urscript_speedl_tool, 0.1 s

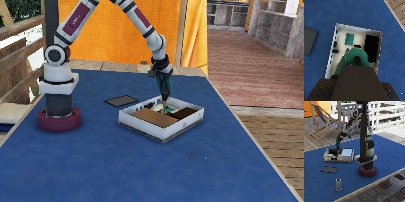R 92 416 1247, 24 90 37, 84 0 -54, 34. Camera 557, 3 35 94, 100 -8 0

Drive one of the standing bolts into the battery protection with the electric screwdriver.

speedl(in_tool([0.007, 0.000, -0.016, 0.00, 0.00, 0.00]), a=5)
rq_move(254)
